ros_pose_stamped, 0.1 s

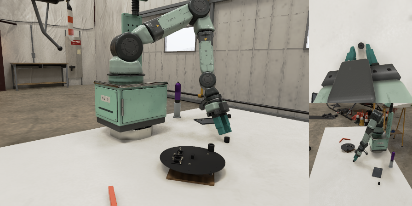R 324 244 806, 46 -2 -89, -4 -100 0, 34. Camera 806 -572 1091, -74 65 -19, 66 75 2
pose: {position: {x: 0.3244, y: 0.2438, z: 0.8064}, orientation: {x: 0.971, y: -0.019, z: 0.239, w: 0.004}}
gripper: {position: 0.0336}

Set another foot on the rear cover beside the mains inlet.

pose: {position: {x: 0.3235, y: 0.2430, z: 0.8013}, orientation: {x: 0.968, y: -0.011, z: 0.251, w: 0.002}}
